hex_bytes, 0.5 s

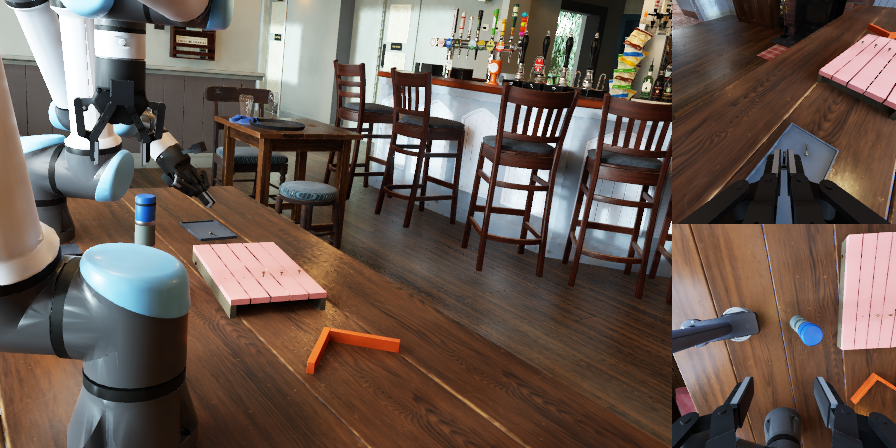R -330 196 1012, 0 100 0, 93 0 36, 64. L -294 395 1563, 72 65 -25, -35 3 -94, 6. Camera 1239, 3 27 96, 100 -10 0

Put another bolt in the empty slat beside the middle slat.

7FF7FF8008008008003FBCB29F1A1485C43490DFFF
